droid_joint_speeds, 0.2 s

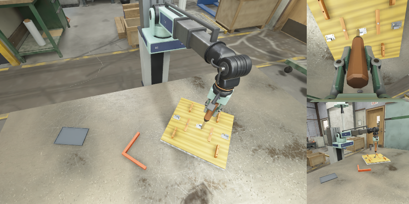R joints 0 96 121 121 0 -95 -129, 753 -3 178, 1 0 -100, -78 -63 -1, 28. Torso joints 605. Base. Camera 1029 -334 670, -61 16 -77, 26 96 -1

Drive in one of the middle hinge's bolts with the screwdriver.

[0.00, 0.00, 0.000, 0.000, 0.00, 0.00, 0.00, 0.90, 0.000, 0.000, 0.000, 0.00]
